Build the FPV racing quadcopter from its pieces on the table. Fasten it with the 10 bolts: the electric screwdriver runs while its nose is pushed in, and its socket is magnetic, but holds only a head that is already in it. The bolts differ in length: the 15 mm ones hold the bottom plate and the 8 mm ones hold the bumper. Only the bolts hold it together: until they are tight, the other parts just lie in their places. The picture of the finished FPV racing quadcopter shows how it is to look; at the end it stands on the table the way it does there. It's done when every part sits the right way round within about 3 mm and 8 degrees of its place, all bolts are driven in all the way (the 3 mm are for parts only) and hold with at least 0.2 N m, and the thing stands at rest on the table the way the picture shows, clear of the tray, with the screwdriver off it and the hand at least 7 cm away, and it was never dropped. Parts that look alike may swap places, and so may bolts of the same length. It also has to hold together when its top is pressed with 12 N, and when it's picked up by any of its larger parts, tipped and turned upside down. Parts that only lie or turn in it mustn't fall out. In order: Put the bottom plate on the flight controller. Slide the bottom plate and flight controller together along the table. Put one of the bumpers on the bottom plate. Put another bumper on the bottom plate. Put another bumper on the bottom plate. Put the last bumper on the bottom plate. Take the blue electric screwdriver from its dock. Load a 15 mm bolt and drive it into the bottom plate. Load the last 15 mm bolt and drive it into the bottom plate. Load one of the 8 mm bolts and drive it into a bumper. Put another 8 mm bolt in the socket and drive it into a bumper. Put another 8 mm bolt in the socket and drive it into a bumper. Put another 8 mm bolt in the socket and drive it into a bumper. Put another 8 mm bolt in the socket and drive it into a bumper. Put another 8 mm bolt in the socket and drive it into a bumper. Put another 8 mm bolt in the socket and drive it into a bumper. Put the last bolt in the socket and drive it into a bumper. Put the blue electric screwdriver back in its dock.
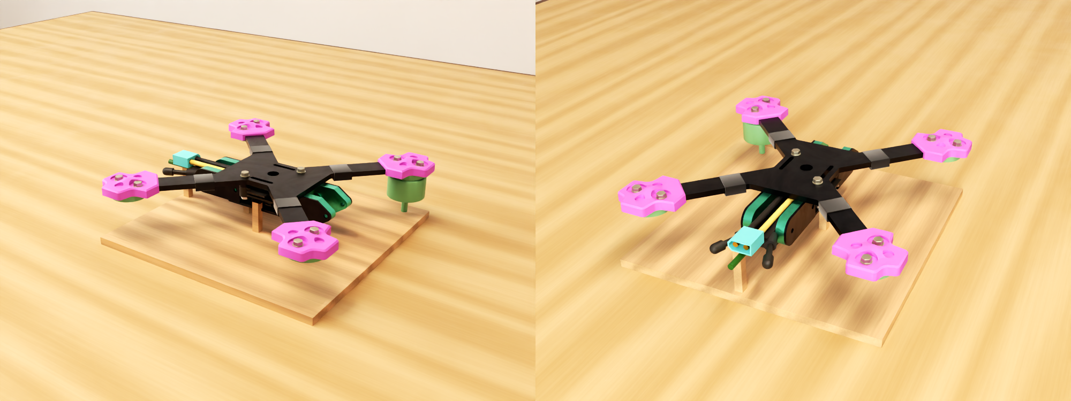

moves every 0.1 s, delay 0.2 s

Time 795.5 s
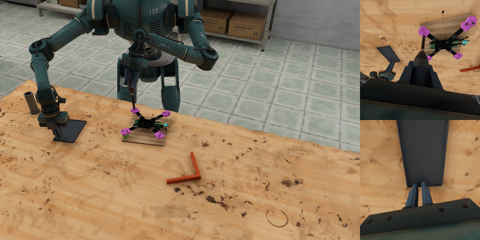C540 R368725489500600500600500502010e343658559 L444681523475590463583500444034e527659545

hold
hold
hold
hold
hold
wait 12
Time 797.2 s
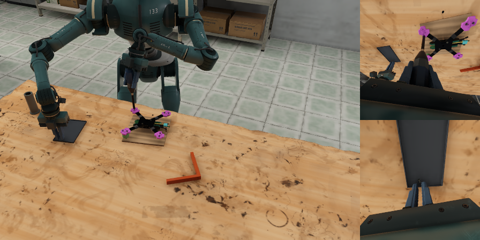C540 R368725489500600500600500502010e343658559 L444681523475590463583500444034e527659545

hold
hold
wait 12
R500501502
R501502506500501501500
R500503507500502501500
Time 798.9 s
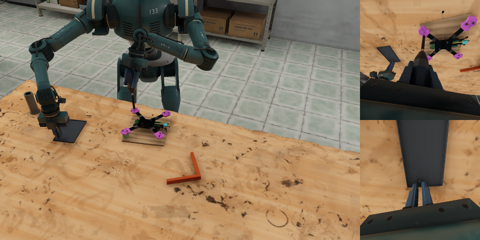C540 R368725489500600500600500502010e342658559 L444681523475590463583500444034e527659545

R500503504
R499504501500501500500
R500505500
R500504500
hold
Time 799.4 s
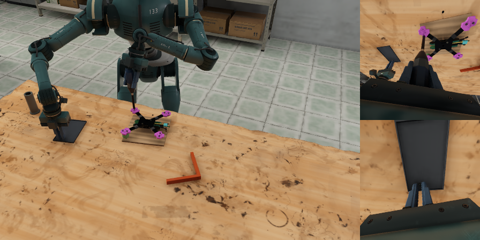C540 R368727491500600500600500500010e341658560 L444681523475590463583500444034e527659545

hold
R500500500500500500490
hold
hold
hold
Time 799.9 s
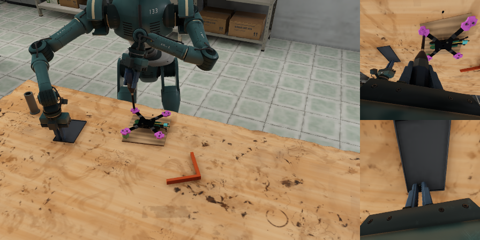C540 R368728491499600500600501500007e342659560 L444681523475590463583500444034e527659545

hold
R501498503
R502496505
R502498505
R502502504500500500514
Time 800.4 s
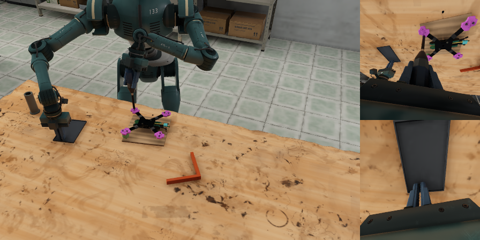C540 R368728492499600500600501500006e341659560 L444681523475590463583500444034e527659545

R501503503500500500504
hold
R500496497
R500492494
R500494495
